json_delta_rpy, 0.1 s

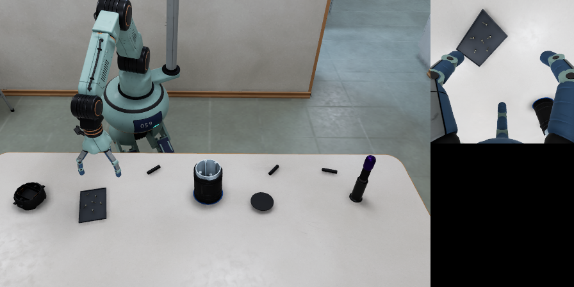R 389 -320 168, 0 1 -100, 11 99 1, 129, tips 0 -73 146, 63 36 146, -63 36 146. Base. Camera 1385 -507 1109, -62 41 -66, 54 84 1

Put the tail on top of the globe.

{"arm": {"position": {"x": -8.4, "y": -19.0, "z": -3.5}, "rotation": {"roll": 0.0, "pitch": 0.0, "yaw": -1.9}}}
